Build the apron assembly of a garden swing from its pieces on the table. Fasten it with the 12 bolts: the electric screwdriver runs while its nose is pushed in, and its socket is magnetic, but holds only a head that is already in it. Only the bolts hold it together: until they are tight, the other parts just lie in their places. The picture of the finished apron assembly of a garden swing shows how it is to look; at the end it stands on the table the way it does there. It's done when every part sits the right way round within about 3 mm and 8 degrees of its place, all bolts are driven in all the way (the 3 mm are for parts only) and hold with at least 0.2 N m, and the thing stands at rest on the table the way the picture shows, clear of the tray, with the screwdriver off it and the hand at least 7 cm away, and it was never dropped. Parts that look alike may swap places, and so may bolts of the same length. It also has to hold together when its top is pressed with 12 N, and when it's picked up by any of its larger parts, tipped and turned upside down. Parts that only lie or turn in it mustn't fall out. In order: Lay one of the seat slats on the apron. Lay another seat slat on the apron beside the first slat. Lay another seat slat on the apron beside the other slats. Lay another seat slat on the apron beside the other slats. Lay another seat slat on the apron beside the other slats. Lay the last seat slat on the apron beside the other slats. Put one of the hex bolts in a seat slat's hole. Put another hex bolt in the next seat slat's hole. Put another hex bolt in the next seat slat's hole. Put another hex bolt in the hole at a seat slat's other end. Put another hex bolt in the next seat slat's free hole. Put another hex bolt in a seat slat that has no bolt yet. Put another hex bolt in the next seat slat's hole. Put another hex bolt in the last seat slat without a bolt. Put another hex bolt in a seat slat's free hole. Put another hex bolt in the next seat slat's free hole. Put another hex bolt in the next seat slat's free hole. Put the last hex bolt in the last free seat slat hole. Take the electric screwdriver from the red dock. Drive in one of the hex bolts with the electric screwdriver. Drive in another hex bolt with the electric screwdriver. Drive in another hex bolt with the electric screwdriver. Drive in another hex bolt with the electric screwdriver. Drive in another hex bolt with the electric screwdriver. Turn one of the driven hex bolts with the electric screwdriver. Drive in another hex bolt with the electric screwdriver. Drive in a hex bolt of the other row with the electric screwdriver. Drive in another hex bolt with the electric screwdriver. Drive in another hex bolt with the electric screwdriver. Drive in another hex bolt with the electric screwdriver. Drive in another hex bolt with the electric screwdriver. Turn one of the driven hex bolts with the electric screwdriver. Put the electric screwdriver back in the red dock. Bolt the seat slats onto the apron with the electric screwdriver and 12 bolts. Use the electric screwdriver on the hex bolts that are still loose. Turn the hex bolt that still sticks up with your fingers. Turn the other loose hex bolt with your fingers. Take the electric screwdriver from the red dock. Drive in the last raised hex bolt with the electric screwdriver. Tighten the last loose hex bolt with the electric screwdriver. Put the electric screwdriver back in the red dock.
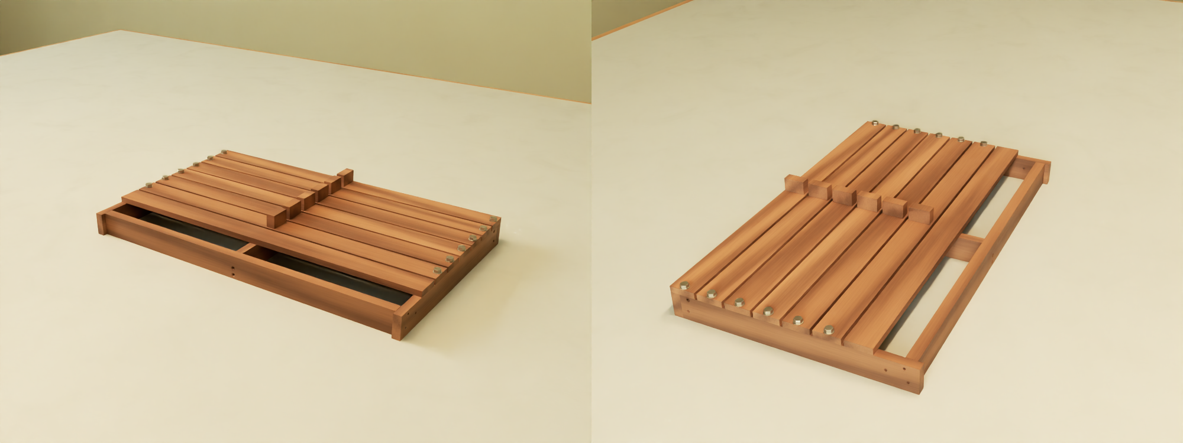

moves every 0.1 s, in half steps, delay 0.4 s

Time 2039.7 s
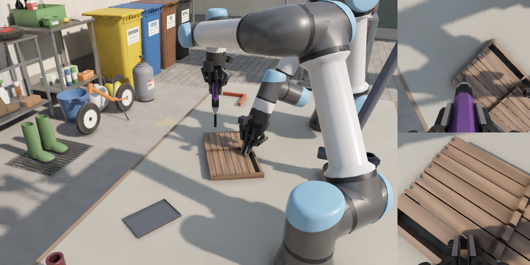C528 R542662519465590473437499578009 L514620562499600500575500434027

hold
hold
hold
hold
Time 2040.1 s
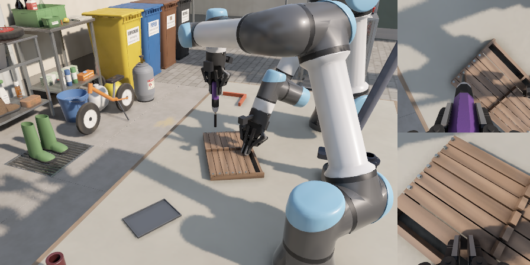C528 R542662519465590473437499578009 L514620562499600500575500434027

hold
hold
hold
hold
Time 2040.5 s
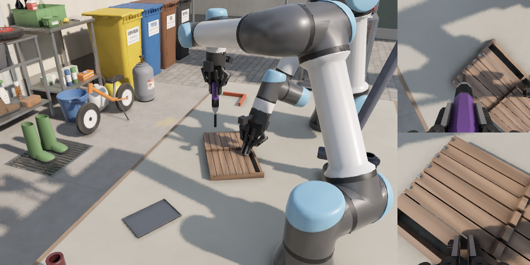C528 R542662519465590473437499578009 L514620562499600500575500434027

hold
hold
hold
hold
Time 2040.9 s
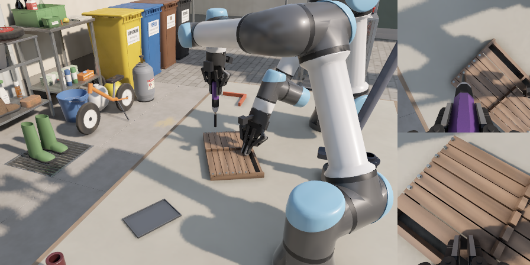C528 R542662519465590473437499578009 L514620562499600500575500434027

hold
hold
hold
hold
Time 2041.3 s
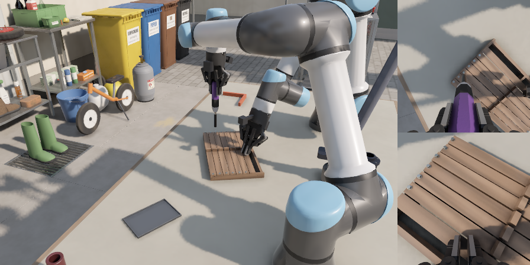C528 R542662519465590473437499578009 L514620562499600500575500434027

hold
hold
hold
hold
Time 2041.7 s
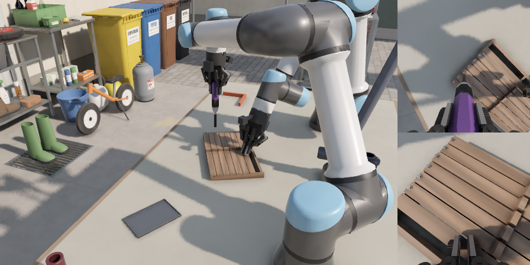C528 R542662519465590473437499578009 L514620562499600500575500434027

hold
hold
hold
hold
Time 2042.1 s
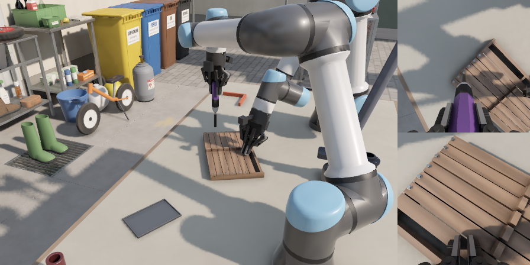C528 R542662519465590473437499578009 L514620562499600500575500434027

hold
hold
hold
hold
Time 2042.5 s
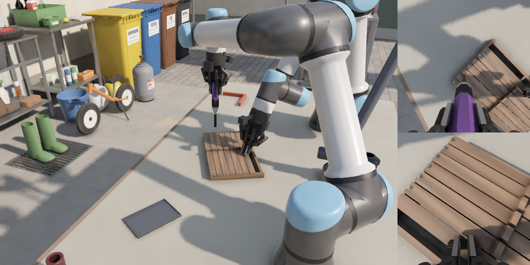C528 R542662519465590473437499578009 L514620562499600500575500434027

hold
hold
hold
hold
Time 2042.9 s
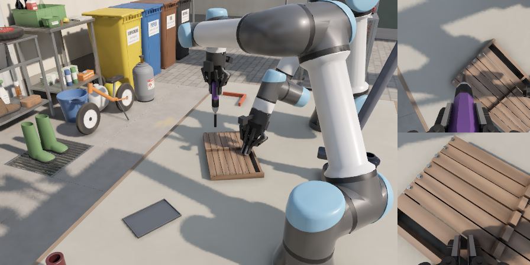C528 R542662519465590473437499578009 L514620562499600500575500434027

hold
hold
hold
hold
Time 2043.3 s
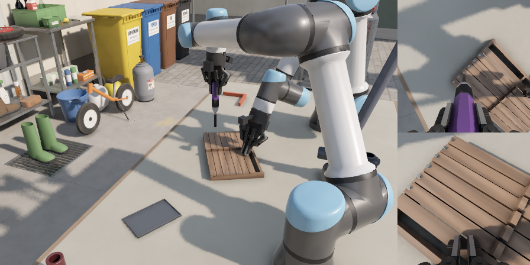C528 R542662519465590473437499578009 L514620562499600500575500434027

hold
hold
hold
hold
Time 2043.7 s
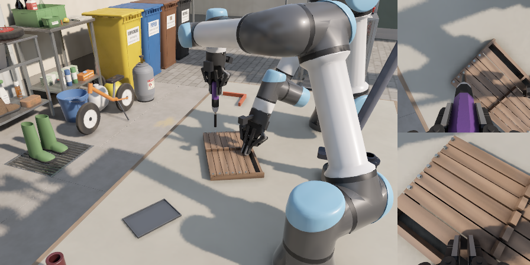C528 R542662519465590473437499578009 L514620562499600500575500434027

hold
hold
hold
hold
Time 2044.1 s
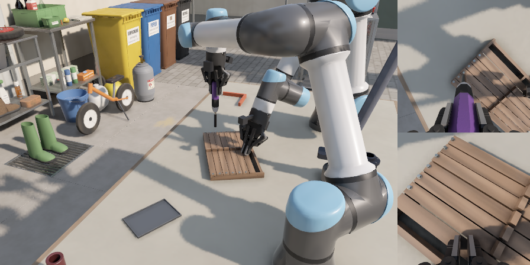C528 R542662519465590473437499578009 L514620562499600500575500434027

hold
hold
hold
hold
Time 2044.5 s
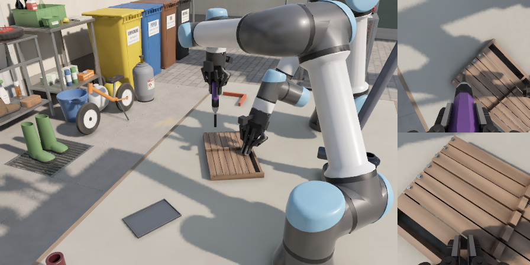C528 R542662519465590473437499578009 L514620562499600500575500434027

hold
hold
hold
hold
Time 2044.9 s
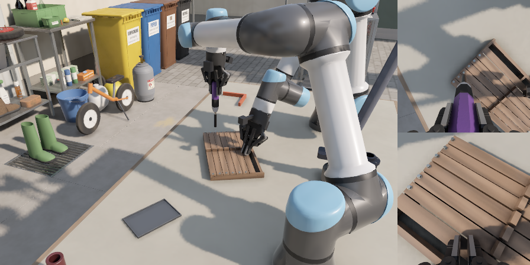C528 R542662519465590473437499578009 L514620562499600500575500434027

hold
hold
hold
hold
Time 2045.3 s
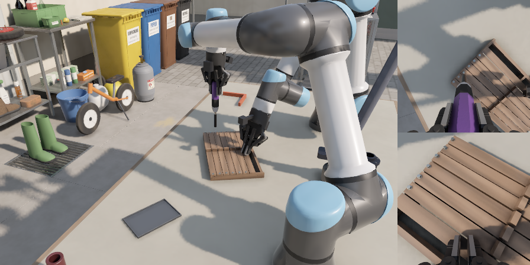C528 R542662519465590473437499578009 L514620562499600500575500434027

hold
hold
hold
hold
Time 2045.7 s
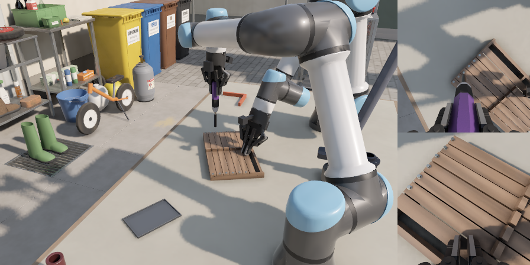C528 R542662519465590473437499578009 L514620562499600500575500434027

hold
hold
hold
hold
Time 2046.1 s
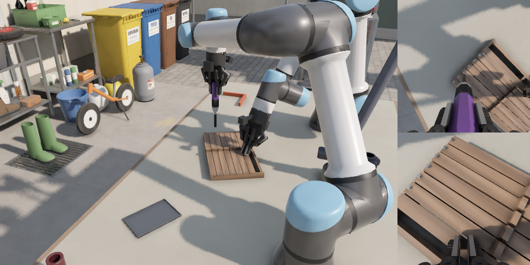C528 R542662519465590473437499578009 L514620562499600500575500434027

hold
hold
hold
hold
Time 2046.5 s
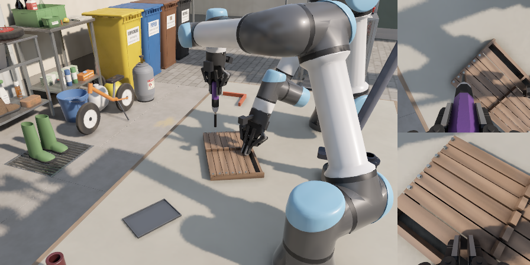C528 R542662519465590473437499578009 L514620562499600500575500434027

hold
hold
L501502502
L500510504
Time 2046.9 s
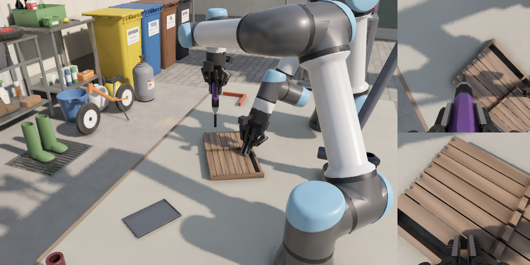C528 R542662519465590473437499578009 L514620562499600500575500434027

L500516504
L501514502
L501510502
L501508502
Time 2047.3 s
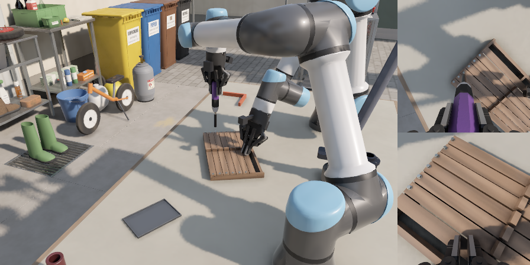C528 R542662519465590473437499578009 L515620563499600500575500434027

L500506500
hold
L500500500
hold
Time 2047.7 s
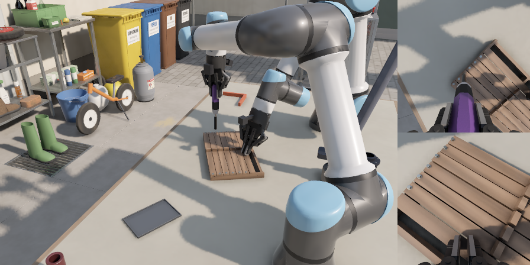C528 R542662519465590473437499578009 L515623563499600500575500434027

hold
hold
hold
hold
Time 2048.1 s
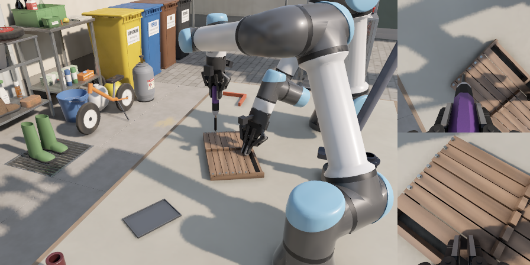C528 R542662519465590473437499578009 L515624563499600500575500434027

hold
hold
hold
hold
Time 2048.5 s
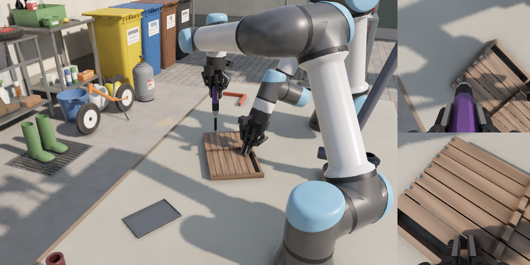C528 R542662519465590473437499578009 L515624563499600500575500434027

hold
hold
hold
hold
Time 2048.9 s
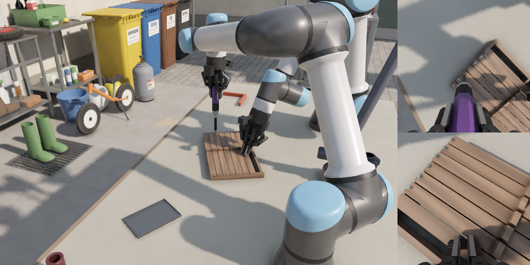C528 R542662519465590473437499578009 L515624563499600500575500434027

hold
hold
hold
hold
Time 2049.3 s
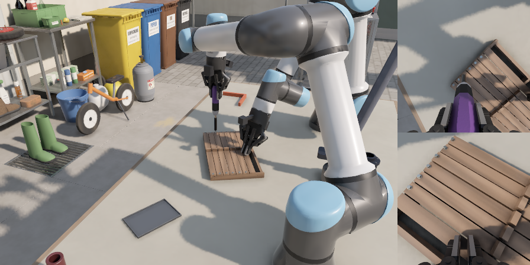C528 R542662519465590473437499578009 L515624563499600500575500434027

hold
hold
hold
hold
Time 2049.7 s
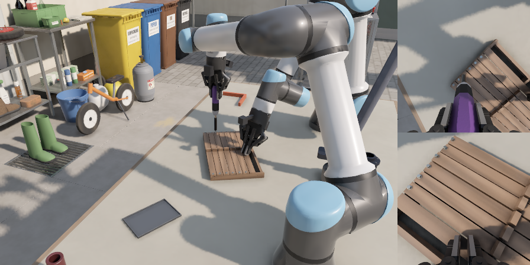C528 R542662519465590473437499578009 L515624563499600500575500434027

hold
hold
hold
hold
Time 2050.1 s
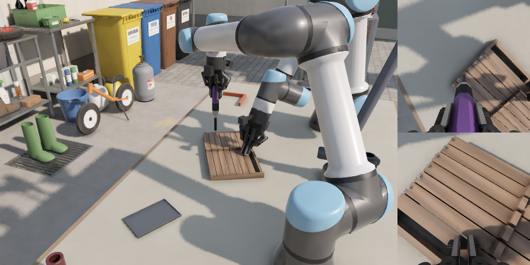C528 R542662519465590473437499578009 L515624563499600500575500434027

hold
hold
L500500500
L502500499
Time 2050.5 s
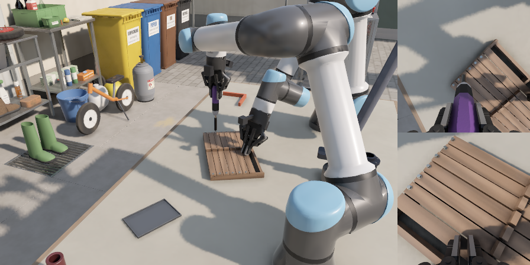C528 R542662519465590473437499578009 L515624563499600500575500434027

L502502499
L500504500
L500506500
L500504500
